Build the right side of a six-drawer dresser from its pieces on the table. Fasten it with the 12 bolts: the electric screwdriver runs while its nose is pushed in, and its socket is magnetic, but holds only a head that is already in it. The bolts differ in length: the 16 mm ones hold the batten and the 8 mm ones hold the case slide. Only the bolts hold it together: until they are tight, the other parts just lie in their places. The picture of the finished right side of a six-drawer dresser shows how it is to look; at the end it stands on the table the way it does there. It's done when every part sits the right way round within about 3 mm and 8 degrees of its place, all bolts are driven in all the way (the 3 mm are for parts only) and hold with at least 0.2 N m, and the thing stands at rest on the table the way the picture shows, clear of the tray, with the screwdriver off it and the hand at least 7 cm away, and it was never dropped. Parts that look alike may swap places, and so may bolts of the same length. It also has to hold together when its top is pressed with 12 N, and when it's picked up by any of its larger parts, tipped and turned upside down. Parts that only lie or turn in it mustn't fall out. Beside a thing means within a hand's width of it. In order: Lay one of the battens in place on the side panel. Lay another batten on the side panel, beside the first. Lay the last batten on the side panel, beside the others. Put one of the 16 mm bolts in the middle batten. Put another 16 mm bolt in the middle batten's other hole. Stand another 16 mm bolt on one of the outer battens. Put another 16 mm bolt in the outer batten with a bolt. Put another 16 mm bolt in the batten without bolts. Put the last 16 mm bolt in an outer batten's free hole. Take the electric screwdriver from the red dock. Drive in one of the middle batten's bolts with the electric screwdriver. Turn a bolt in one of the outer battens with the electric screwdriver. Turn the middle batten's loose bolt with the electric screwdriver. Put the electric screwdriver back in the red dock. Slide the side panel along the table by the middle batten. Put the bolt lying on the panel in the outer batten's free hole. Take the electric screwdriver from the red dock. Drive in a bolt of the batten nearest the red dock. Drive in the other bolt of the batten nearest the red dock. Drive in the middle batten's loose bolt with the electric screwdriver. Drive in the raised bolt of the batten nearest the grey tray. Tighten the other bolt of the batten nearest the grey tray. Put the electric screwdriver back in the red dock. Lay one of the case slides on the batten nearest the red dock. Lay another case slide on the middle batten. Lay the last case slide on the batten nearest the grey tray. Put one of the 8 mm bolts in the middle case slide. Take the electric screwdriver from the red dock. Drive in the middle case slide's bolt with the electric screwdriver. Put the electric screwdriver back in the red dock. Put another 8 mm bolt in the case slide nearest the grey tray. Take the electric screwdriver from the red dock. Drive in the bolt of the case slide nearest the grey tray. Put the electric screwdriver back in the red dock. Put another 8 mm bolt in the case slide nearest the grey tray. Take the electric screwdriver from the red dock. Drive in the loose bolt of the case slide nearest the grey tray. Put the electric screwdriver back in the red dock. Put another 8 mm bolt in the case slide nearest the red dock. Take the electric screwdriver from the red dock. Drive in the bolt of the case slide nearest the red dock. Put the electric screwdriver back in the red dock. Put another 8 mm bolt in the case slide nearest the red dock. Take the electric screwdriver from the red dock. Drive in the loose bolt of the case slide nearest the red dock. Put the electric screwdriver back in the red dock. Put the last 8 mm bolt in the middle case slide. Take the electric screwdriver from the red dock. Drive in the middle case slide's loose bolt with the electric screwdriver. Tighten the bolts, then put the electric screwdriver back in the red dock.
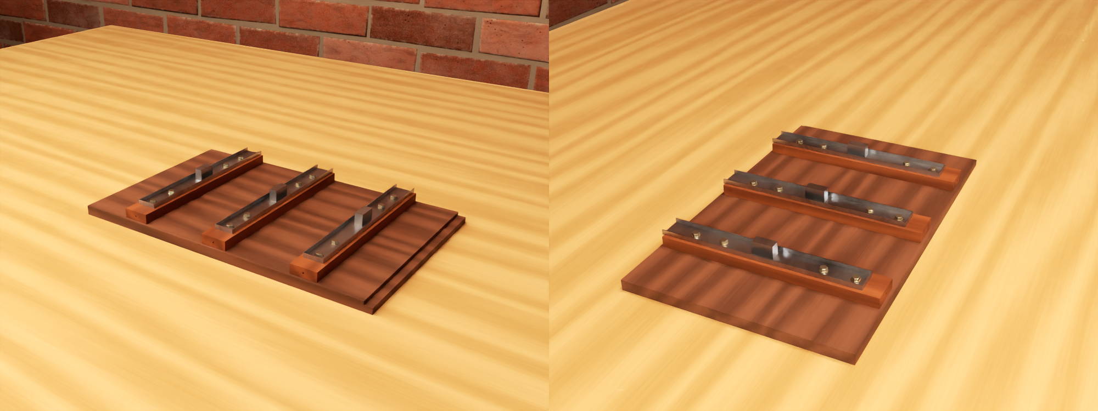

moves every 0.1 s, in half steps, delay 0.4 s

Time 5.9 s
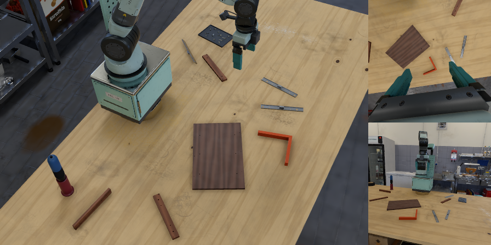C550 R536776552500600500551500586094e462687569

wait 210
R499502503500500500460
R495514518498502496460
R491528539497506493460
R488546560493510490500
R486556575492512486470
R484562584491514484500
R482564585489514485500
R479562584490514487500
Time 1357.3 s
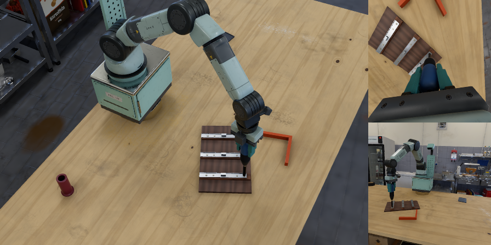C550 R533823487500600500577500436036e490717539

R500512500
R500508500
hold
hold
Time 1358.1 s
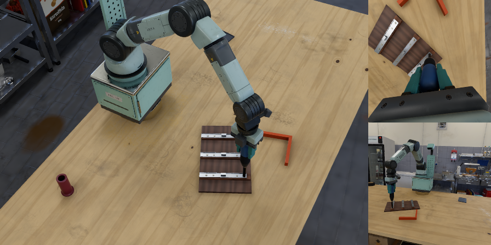C550 R533825487500600501577501436036e491719538

hold
hold
hold
hold
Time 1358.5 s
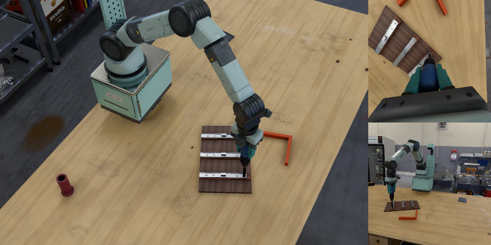C550 R533825487500600501577501436036e491719538

hold
hold
Re508506507
hold
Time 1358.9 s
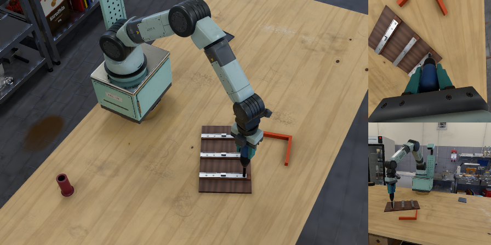C550 R533825487500600501577501436036e491719538

hold
hold
hold
hold
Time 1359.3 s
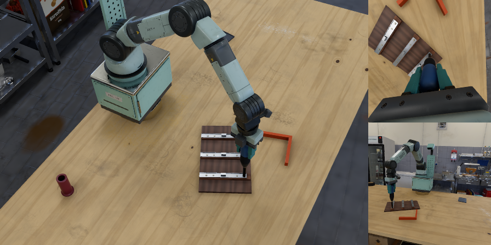C550 R533825487500600501577501436036e492719538

hold
hold
hold
hold
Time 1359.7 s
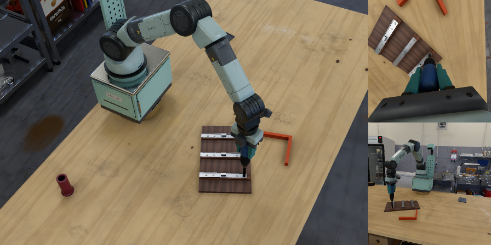C550 R533825487500600501577501436036e492719539

hold
hold
hold
hold
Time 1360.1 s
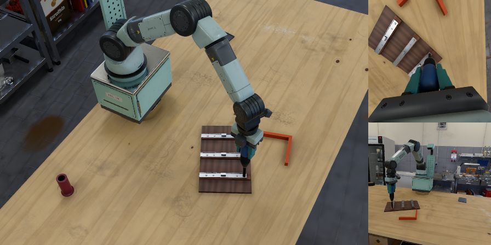C550 R533825487500600501577501436036e492719539

hold
hold
hold
hold
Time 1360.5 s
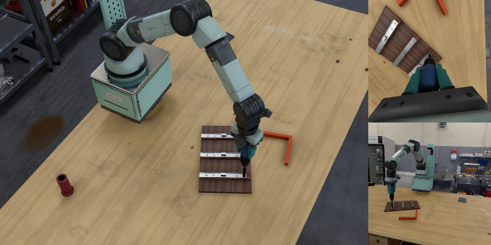C550 R533825487500600501577501436036e492719539

hold
hold
hold
hold
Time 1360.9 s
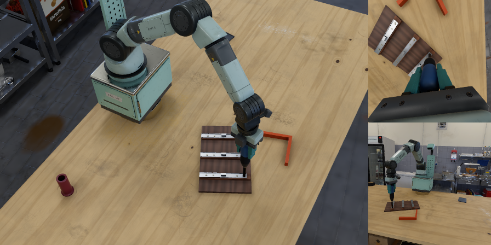C550 R533825487500600501577501436036e492719539

hold
hold
hold
hold
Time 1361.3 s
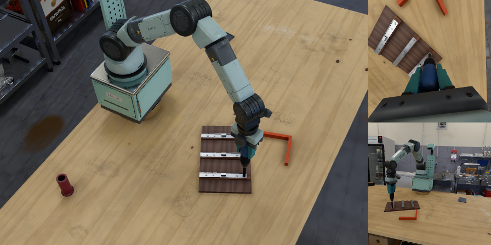C550 R533825487500600501577501436036e492719539

hold
hold
hold
hold
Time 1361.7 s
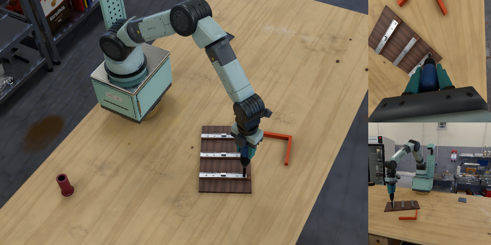C550 R533825487500600501577501436036e492719539

hold
R498506501
R494502501498500495500
R483500501497502488500
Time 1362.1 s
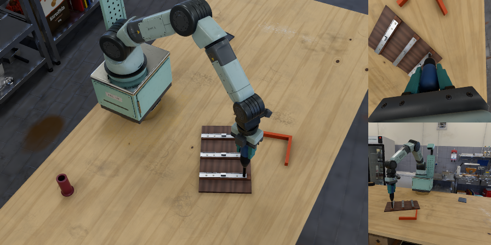C550 R533825487500600501577501436036e492719539

R474500501497502479500
R467504500499500474500
R463506501497500470500
R461508502497500470500
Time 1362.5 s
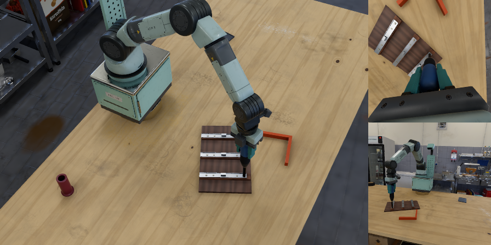C550 R533825487501600500577499436036e492718539

R463508501498500472500
R468512502499500474500
R472510502499502478500
R480502500499500487500
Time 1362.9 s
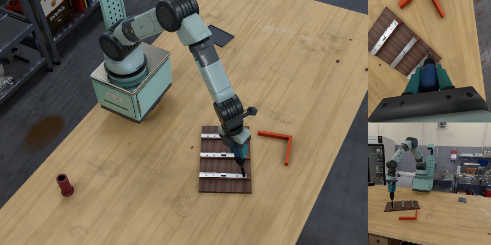C550 R526825487519598499575485436036e481710534

R489494501499500494500
R498486501
R502476499499500503500
R504468498501498506500
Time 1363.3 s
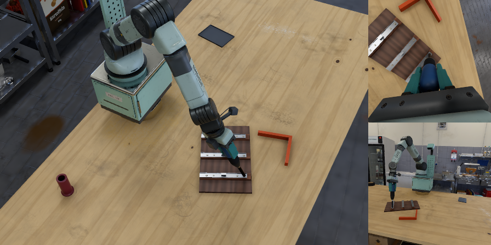C550 R520827488538593498570470436036e463707523

R504464498501496511500
R484468499499484518500
R457474498498466525500
R434482495496454530500
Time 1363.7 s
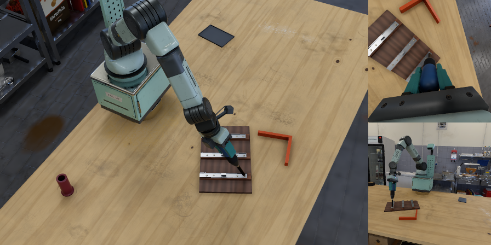C550 R518825488539592497570468436036e461705523

R427488494493448534500
R433496498491452533500
R442500498491460528500
R460508499493474519500
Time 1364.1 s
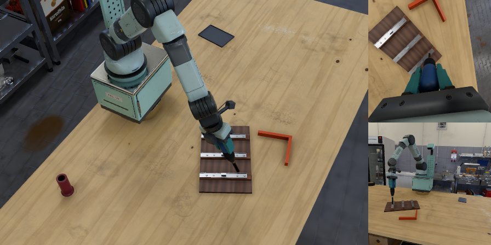C550 R515819487528596501581477445036e466702531

R478516499496486511500
R491514500498492505500
R497506499
hold
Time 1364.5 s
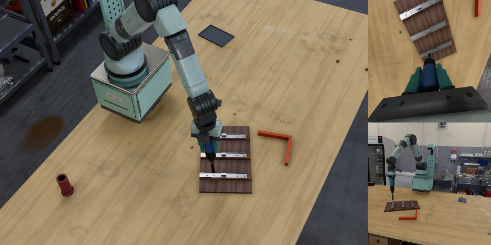C550 R502817487505600501597496475036e468701535

R500498500
hold
hold
hold
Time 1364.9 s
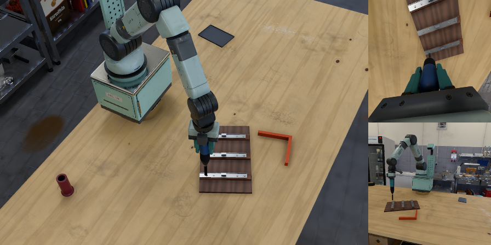C550 R499820487500600500598500483036e470702535

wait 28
R501500502
R502502508
R503506512
R502508510
R501508506
R502504504
R501500502
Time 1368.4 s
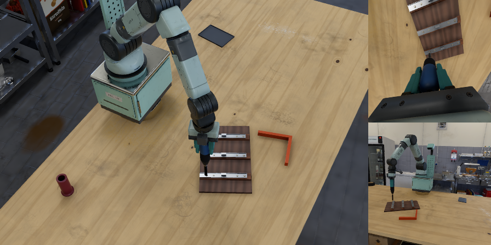C550 R499820487500600500598500483036e470702535

hold
hold
hold
hold
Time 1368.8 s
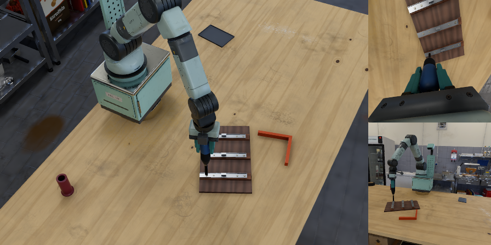C550 R499822489500600500598500483036e471702535

R499498498
hold
R499498498
hold
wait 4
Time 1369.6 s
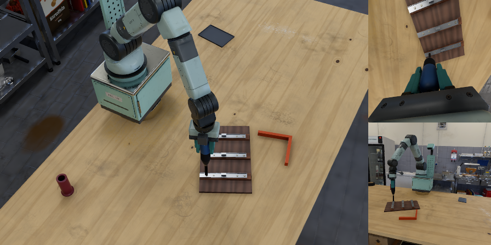C550 R499822488500600500598500483036e471702535

R500502500
R500506500
R500508500
R500506500
R500508500
R500510500
hold
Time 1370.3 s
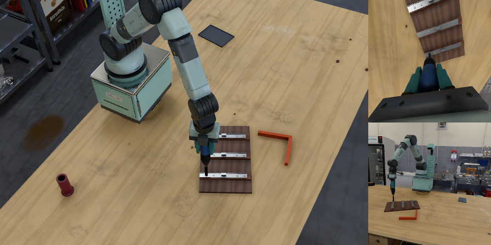C550 R499823488500600500598500483036e471703534

hold
hold
hold
R500506500
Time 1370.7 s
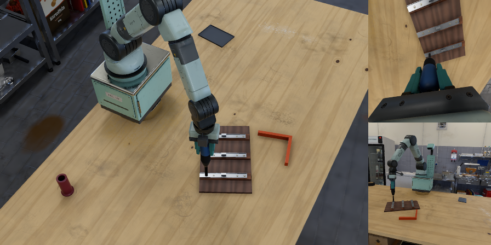C550 R499824488500600500598500483036e471704534

hold
hold
hold
R500506500
